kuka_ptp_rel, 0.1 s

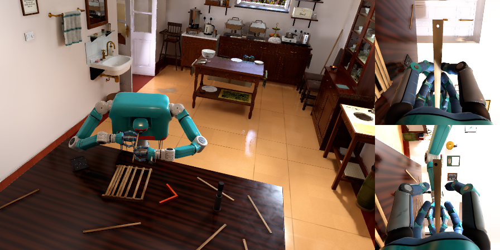R joints 28 35 -28 130 97 -42 11, 333 -15 1031, 0 100 1, 71 -1 70, 46, tips 0 -29 123, 29 0 123, 0 30 123, -29 0 123. L joints 56 40 -46 92 -38 40 -27, 493 2 1031, -1 -100 0, 71 -1 70, 17, tips 0 15 122, 15 0 122, 0 -15 122, -15 0 122. Torso joints 388. Base. Camera 1946 164 2069, -87 9 -49, 5 100 8

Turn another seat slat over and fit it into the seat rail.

R: PTP_REL {A1 -1.55, A2 1.63, A3 2.55, A4 0.11, A5 3.60, A6 -1.72, A7 -2.23}
R: GRIP(45.7)
L: PTP_REL {A1 -0.03, A2 0.00, A3 0.03, A4 -0.05, A5 0.03, A6 0.06, A7 -0.04}
L: GRIP(1.7)
